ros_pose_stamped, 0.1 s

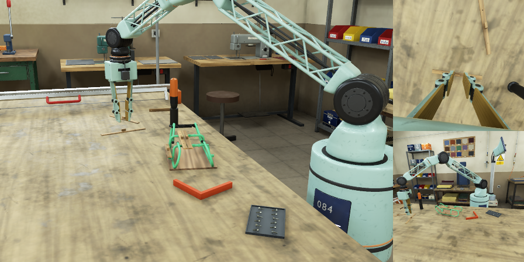R 300 -936 73, 0 1 -100, -98 20 0, 31. Base. Camera 1216 564 547, -64 -71 -30, -74 67 1
pose: {position: {x: 0.3000, y: -0.9359, z: 0.0726}, orientation: {x: -0.634, y: 0.774, z: 0.003, w: 0.002}}
gripper: {position: 0.0311}
base: {forward: 0.0000, left: 0.0000, turn_left: 0.000}

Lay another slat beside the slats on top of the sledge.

pose: {position: {x: 0.3020, y: -0.9369, z: 0.0566}, orientation: {x: -0.634, y: 0.774, z: 0.003, w: 0.002}}
